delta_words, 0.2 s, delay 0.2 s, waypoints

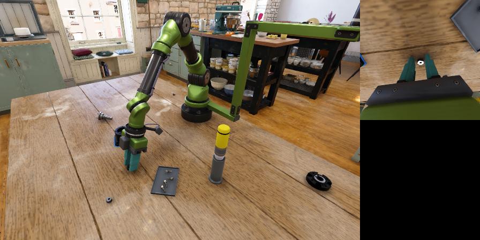R -172 477 467, -20 96 -18, 66 0 -75, 28. Camera 494, 1 52 85, 100 -1 0

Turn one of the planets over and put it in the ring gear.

R down 1 tipaway 0
